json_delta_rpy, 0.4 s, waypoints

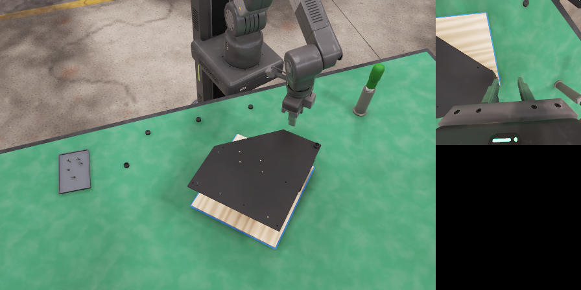R 491 -112 166, -1 13 -99, -45 88 12, 40. Camera 996 -699 1057, -49 31 -81, 53 85 0

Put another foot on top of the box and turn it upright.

{"arm": {"position": {"x": -90.9, "y": -3.8, "z": -43.8}, "rotation": {"roll": 3.9, "pitch": -6.2, "yaw": 23.2}}}
